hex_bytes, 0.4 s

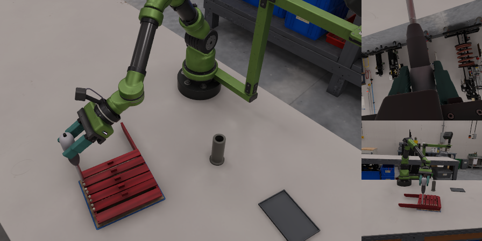R -291 702 569, -77 51 -38, 46 2 -89, 39. Camera 910, 0 73 68, 100 0 0

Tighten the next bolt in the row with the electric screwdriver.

7A07FF7C2800800800FD1
